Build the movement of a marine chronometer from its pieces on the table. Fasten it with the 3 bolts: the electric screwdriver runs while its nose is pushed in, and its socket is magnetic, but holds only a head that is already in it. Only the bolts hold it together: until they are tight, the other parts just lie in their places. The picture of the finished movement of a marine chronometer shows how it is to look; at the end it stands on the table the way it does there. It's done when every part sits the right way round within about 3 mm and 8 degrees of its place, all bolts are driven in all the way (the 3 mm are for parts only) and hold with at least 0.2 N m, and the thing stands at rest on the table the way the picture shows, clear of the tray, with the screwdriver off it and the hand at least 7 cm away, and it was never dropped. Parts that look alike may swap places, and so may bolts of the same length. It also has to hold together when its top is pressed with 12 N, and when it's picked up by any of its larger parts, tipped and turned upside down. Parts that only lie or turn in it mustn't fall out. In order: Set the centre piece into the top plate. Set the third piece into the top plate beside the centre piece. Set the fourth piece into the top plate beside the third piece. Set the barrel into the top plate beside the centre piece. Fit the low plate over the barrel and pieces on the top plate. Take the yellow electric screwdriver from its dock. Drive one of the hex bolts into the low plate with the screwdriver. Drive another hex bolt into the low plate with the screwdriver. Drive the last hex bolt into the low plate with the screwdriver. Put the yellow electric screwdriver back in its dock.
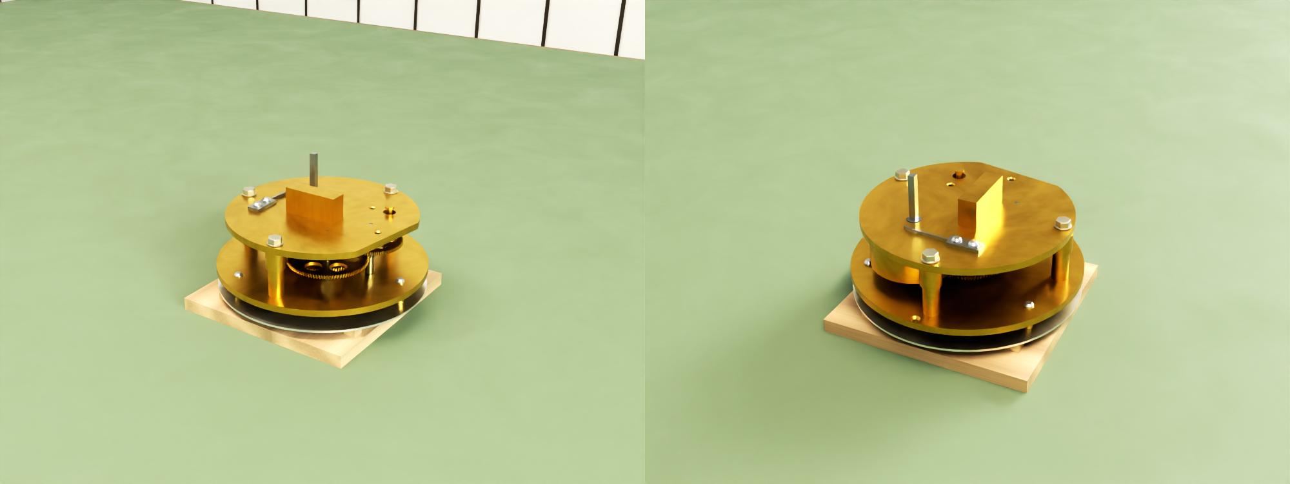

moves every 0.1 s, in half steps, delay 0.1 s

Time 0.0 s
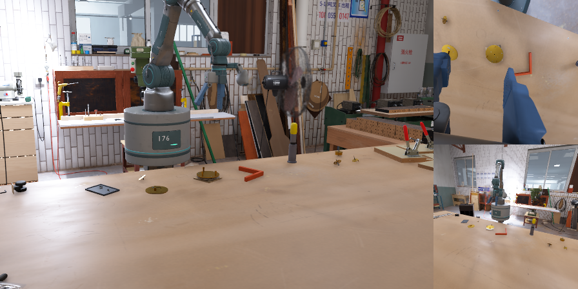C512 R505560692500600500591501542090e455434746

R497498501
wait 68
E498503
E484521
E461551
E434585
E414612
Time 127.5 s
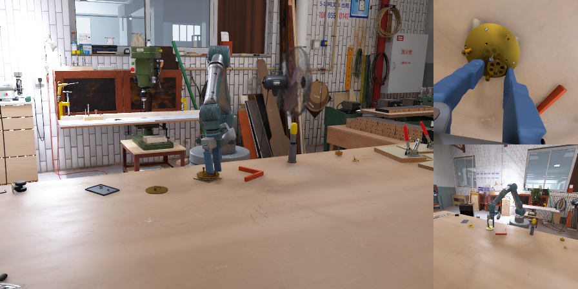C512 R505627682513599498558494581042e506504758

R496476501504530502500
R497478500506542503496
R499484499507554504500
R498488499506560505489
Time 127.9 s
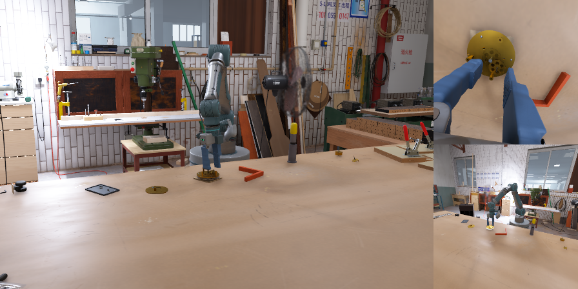C512 R504622682511599498577493564041e506503760

R498492499506564506500
R499492502506564505497
R500492500505564504500
R500492500503564505496
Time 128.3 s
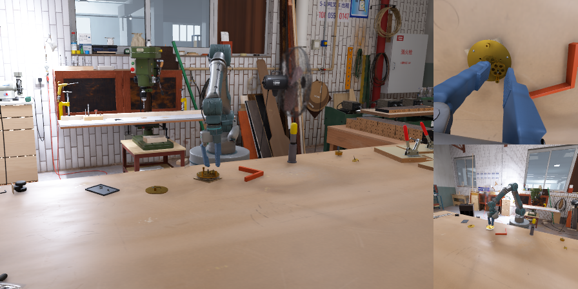C512 R504621682507600499598494521031e507503760

R500492500503564506500
R498492500504564506500
R498494500502560504500
R499496502501554504500
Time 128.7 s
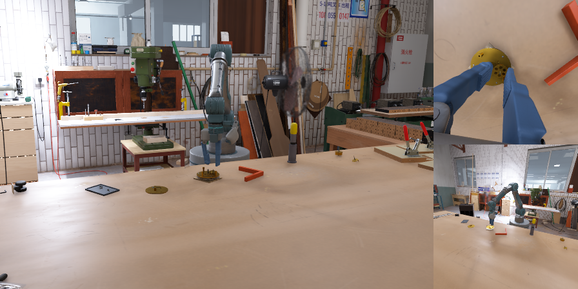C512 R504620681502600499596498474027e508503760

R501504502501544504500
R500510500500530504503
R500516500499516503500
R500516504500508500500
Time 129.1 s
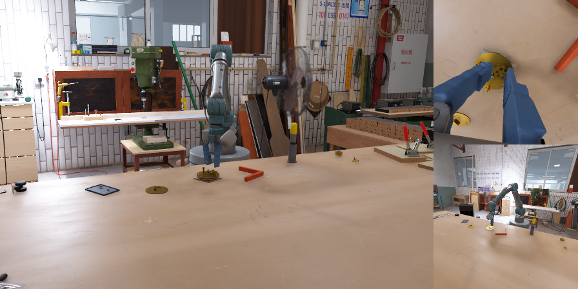C512 R503621681500600499585500448030e509503760

R500512504500502500496
R501506502
hold
hold
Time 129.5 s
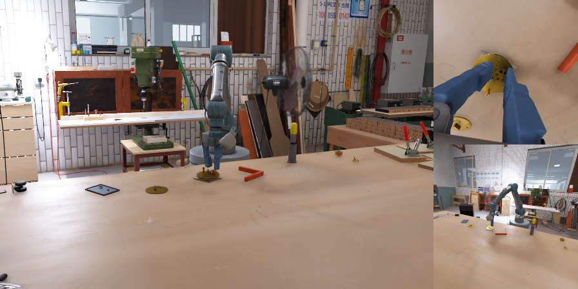C512 R503624681500600500584500446025e509504758

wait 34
R499498503
R498498504
hold
R498496504
R496498505
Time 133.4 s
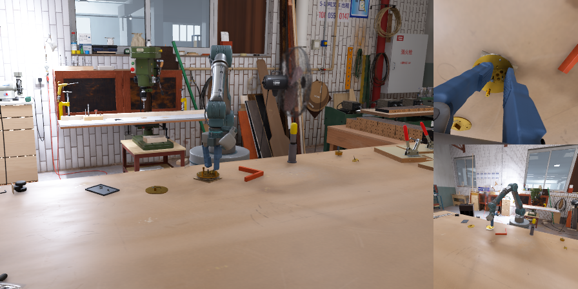C512 R503624681500600500584500446025e509504758

R496498505
R496498505
hold
hold
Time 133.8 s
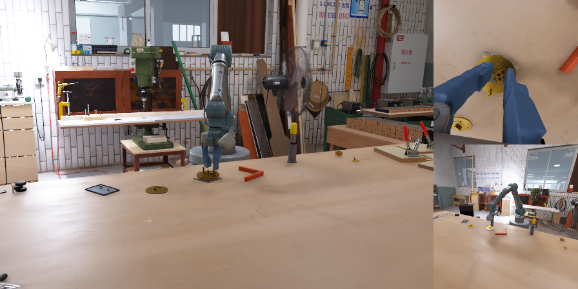C512 R502624682500600500584500446025e508504758

R501496502
hold
hold
hold
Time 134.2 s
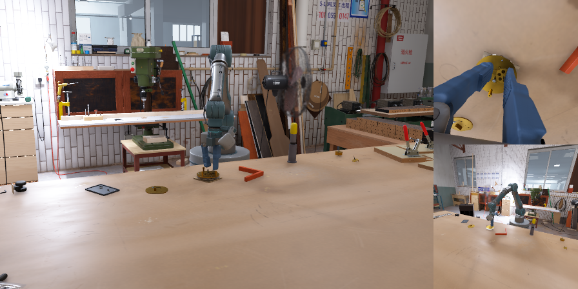C512 R502624682500600500584500446025e508504759

hold
hold
hold
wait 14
R503498501
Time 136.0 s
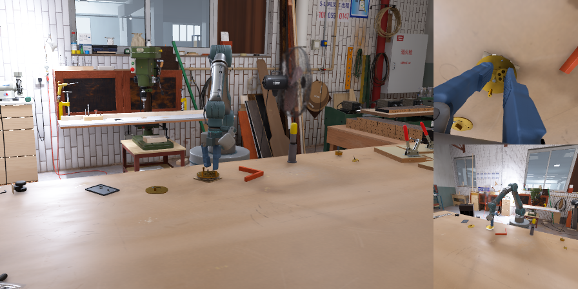C512 R502624682500600500584500446025e508504759

R504498500
hold
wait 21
R501496502
R501490502
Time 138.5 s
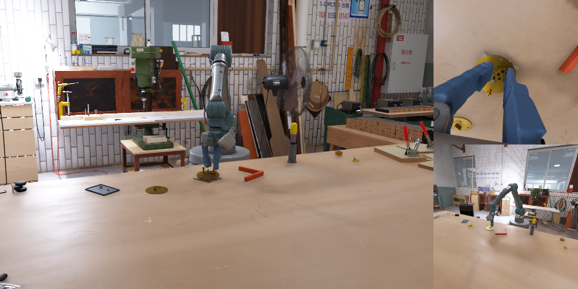C512 R502624681500600500584500446025e508504758

R501486502
R501482502
R501484502
R501486502
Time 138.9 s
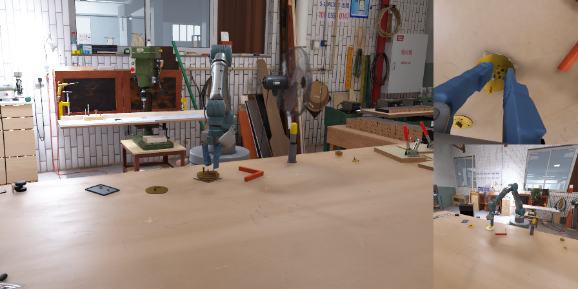C512 R502622681500600499584500446025e508503759

R499490503
hold
hold
hold
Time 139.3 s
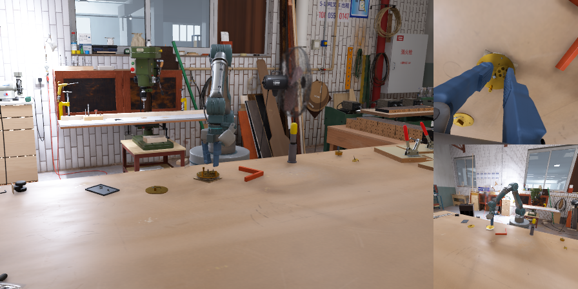C512 R502621681500600500584500446025e508503760

R502496503
hold
hold
R501498502
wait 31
R502496503
R505490504500496500500
R514482508500492500500
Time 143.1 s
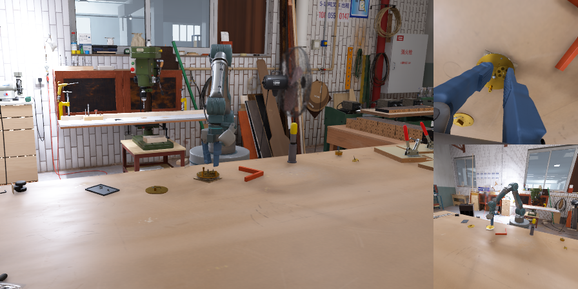C512 R503620681500600500584500446025e509503760

R530470514500482500500
R546462522500470500500
R563456532500458500500
R575454538500448500500
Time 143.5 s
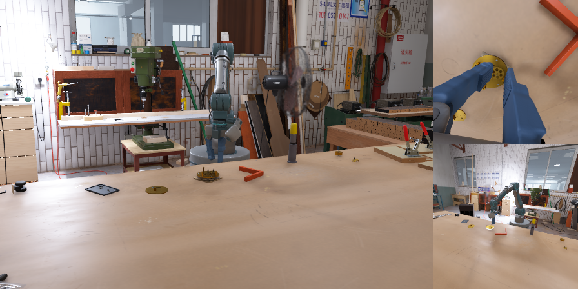C512 R508615684499600500591500458025e511500765

R585458542499442498500
R591466544501438498503
R595472546502434500500
R597476547502434500507
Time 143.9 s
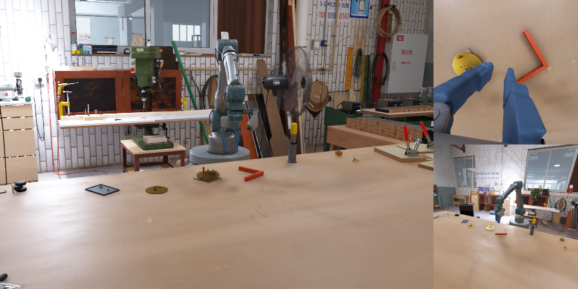C512 R526607692500600499600500498025e516496775

R595480547500434498500
R593486548500434498505
R596490547501436498500
R596490546503436499504
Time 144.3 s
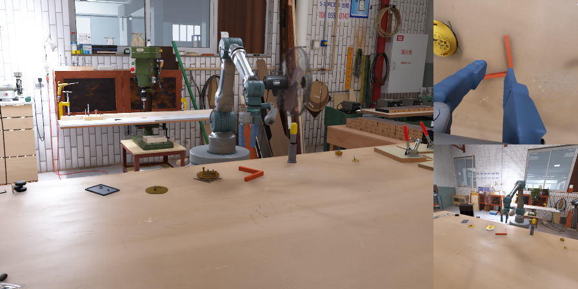C512 R546603702499600499589501546037e521494782

R596492544501434498500
R596494545501434499504
R596496546503436497500
R596496546503436498504
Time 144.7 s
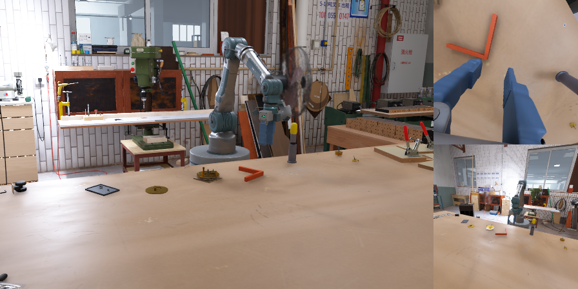C512 R566602711499600499557501582045e526494785

R593496544501434497500
R591496542501434497504
R593496543501436498500
R596496545502436498505
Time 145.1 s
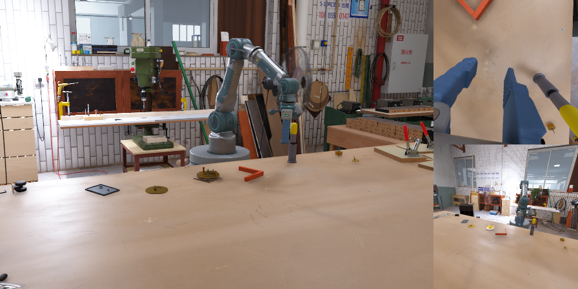C512 R587601720499600500512501599053e533495786

R594496546500434498500
R592498543500434498504
R593500541500436498500
R594502540501436498504
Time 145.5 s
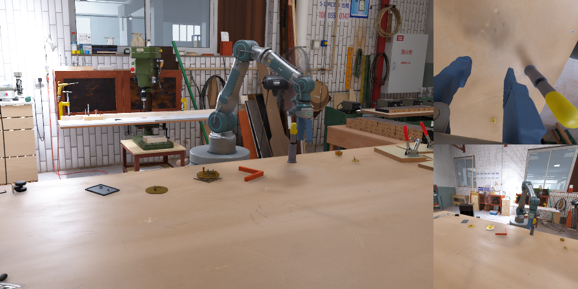C512 R607601730499600499465500593062e541497785

R592502539501436498500
R592504539501434498505
R590504540501434498500
R590506541501436499503
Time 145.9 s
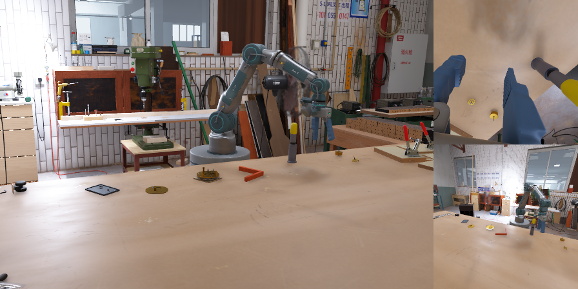C512 R627602738499600499425500566070e553502785

R590510542499436498500
R590514543499436498500
R591516542501436497500
R593520541501436498500
